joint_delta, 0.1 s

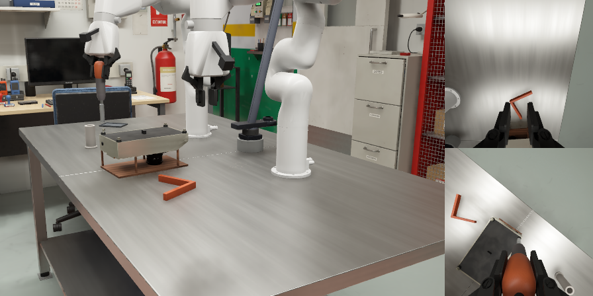R joints 5 7 27 100 0 57 -9, 553 -29 318, 22 20 -95, 64 -77 -1, 34. L joints 5 -15 -23 121 -6 73 -106, 441 481 290, 0 0 -100, 100 0 0, 25. Camera 983 1499 439, -48 -84 -23, -87 50 0

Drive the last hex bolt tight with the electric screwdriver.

R497501501496507504475466 L500501500499500501501500
